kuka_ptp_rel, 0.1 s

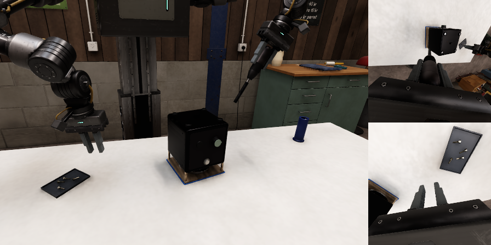R joints 57 45 -90 110 -68 -23 -5, 380 -252 106, -5 15 -99, -45 -88 -11, 24. L joints 100 63 -104 116 -61 21 -42, 440 296 352, -5 -49 -87, -15 -86 49, 35. Torso joints 880. Base. Camera 1010 -241 447, -83 38 -40, 41 91 2

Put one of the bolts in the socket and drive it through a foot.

R: PTP_REL {A1 -1.30, A2 0.33, A3 -0.21, A4 -0.90, A5 0.24, A6 -2.44, A7 7.55}
L: PTP_REL {A1 0.14, A2 -1.77, A3 -0.60, A4 1.54, A5 3.21, A6 -1.04, A7 2.03}
L: GRIP(0.2)
SET_torso({t1 -2.4})
